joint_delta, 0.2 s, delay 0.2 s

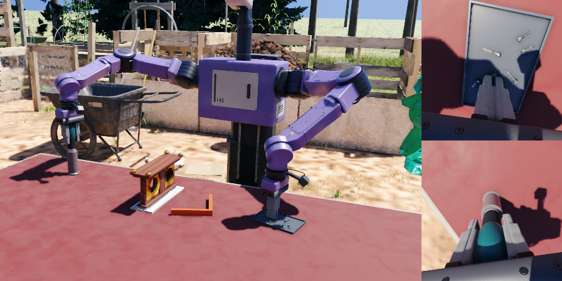R joints 133 72 32 84 77 91 -105, 490 -527 142, 0 0 -100, 99 -14 0, 35. L joints 110 53 40 102 -64 -64 -42, 480 296 19, -1 -3 -100, 98 -17 -1, 4. Torso joints 716. Base. Camera 1642 650 593, -86 -43 -27, -45 89 2

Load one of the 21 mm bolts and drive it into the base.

R500500500500500500500490 L495502499494499504492503 B500500500
